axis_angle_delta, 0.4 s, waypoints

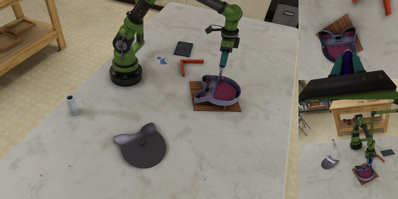R 454 113 178, 6 -2 -100, -14 99 -2, 28. Camera 542 -841 811, -31 64 -70, 90 44 1

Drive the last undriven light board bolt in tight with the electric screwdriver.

position: 0.6 -0.1 0.0; rotation: 0.33 0.94 0.02 2.8; gripper: 0.0
